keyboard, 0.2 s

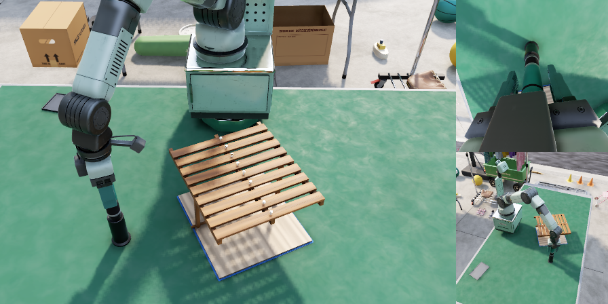R -272 733 654, 0 100 0, -35 0 94, 56. Camera 910, 0 68 73, 100 0 0

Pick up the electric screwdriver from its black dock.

> x40
